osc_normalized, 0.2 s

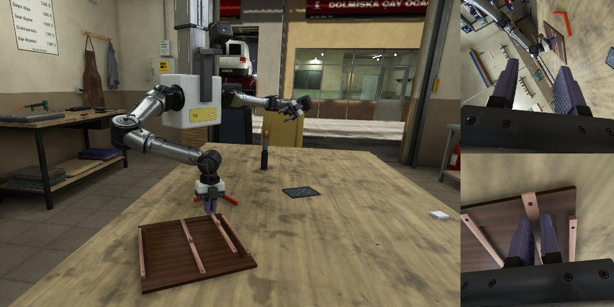R 518 -402 809, 0 0 -100, 50 86 0, 11. L 421 288 1081, -27 -89 -37, 61 14 -78, 44. Base. Camera 1114 -1027 1235, -61 75 -25, 77 63 2

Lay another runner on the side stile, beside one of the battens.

[0.041, -0.019, -0.019, 0.000, 0.000, 0.000, 0.81, 0.000, 0.000, 0.000, 0.000, 0.000, 0.000, 0.05, 0.000, 0.000, 0.000]
